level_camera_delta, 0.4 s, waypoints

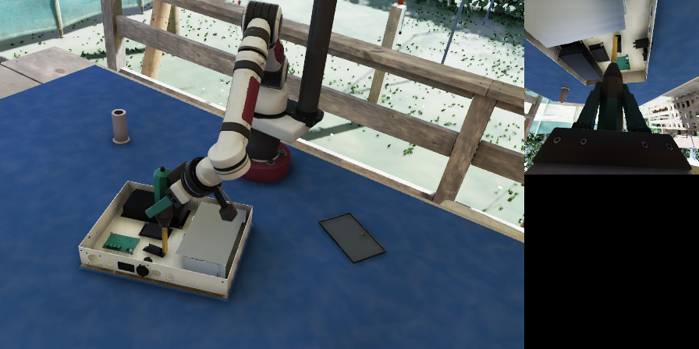R -147 623 730, -55 76 34, -52 0 -85, 34. Camera 768, 6 58 81, 100 -9 0

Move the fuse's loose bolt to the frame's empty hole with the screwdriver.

R499505501499500500466
